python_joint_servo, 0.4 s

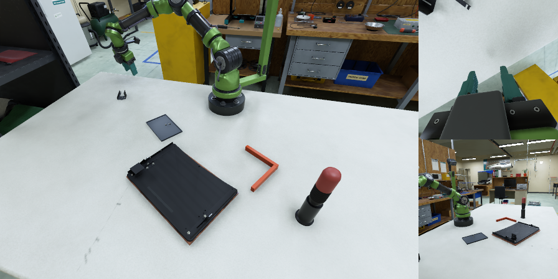R joints -15 -54 -128 77 -87 85 -63, -428 -330 86, -28 14 -95, -88 -43 20, 45. Camera 678 -441 542, -65 33 -69, 47 88 -2
arm.servo_j([-0.260, -0.941, -2.242, 1.348, -1.515, 1.488, -1.103])
arm.gripper.move(0.045)

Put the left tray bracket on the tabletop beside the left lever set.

arm.servo_j([-0.073, -0.916, -2.108, 1.580, -1.531, 1.247, -0.451])
arm.gripper.move(0.054)
